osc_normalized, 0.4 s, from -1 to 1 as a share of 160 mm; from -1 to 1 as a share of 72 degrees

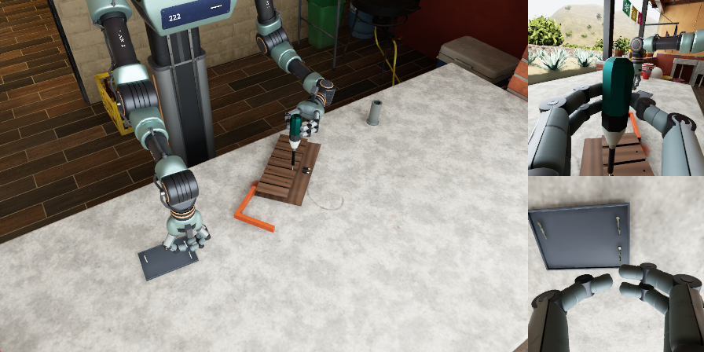R 604 -319 56, -1 -5 -100, 13 99 -6, 6, tips 0 -12 130, 12 11 131, -12 11 131. L 490 120 202, 50 -87 5, -87 -50 2, 27, tips 0 23 145, 12 -21 147, -12 -22 146. Base. Camera 1252 -496 964, -59 39 -70, 55 84 0

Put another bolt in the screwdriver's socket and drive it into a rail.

[0.000, 0.000, 0.000, 0.000, 0.000, 0.000, 0.89, 0.000, 0.000, 0.000, 0.000, 0.000, 0.000, 0.000, 0.000, 0.000, 0.005, -0.040, -0.024, 0.000, 0.000, 0.000, 0.81, 0.000, 0.000, 0.000, 0.000, 0.000, 0.000, 0.000, 0.000, 0.000, 0.000, 0.000, 0.000]
